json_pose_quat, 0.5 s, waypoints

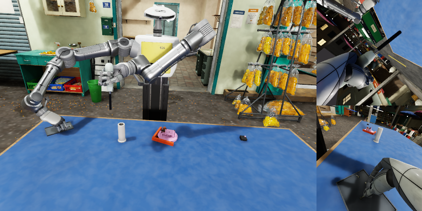R 498 -548 6, -30 6 -95, 31 95 -4, 0, tips 19 45 122, 20 57 123, 7 49 67, -11 47 60. L 728 -184 399, 99 -9 -5, 10 99 14, 0, tips 19 -51 132, 17 -66 134, 7 -41 78, -10 -36 72. Base. Camera 1391 39 628, -90 -1 -43, -3 100 5
{"right": {"position": [0.498, -0.548, 0.006], "rotation": [0.156, -0.160, -0.975, -0.007], "gripper": 0.000, "thumb": [0.019, 0.045, 0.122], "index": [0.020, 0.057, 0.123], "middle": [0.007, 0.049, 0.067], "ring": [-0.011, 0.047, 0.060]}, "left": {"position": [0.728, -0.184, 0.399], "rotation": [0.690, 0.083, 0.719, 0.015], "gripper": 0.000, "thumb": [0.019, -0.051, 0.132], "index": [0.017, -0.066, 0.134], "middle": [0.007, -0.041, 0.078], "ring": [-0.010, -0.036, 0.072]}, "base": [0.000, 0.000, 0.000]}

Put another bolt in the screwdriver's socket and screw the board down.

{"right": {"position": [0.507, -0.533, 0.032], "rotation": [0.165, -0.176, -0.970, -0.019], "thumb": [0.019, 0.050, 0.120], "index": [0.020, 0.053, 0.121], "middle": [0.007, 0.049, 0.068], "ring": [-0.011, 0.046, 0.060]}, "left": {"position": [0.727, -0.184, 0.399], "rotation": [0.688, 0.083, 0.721, 0.014], "thumb": [0.018, -0.052, 0.132], "middle": [0.007, -0.042, 0.074], "ring": [-0.011, -0.040, 0.066]}}
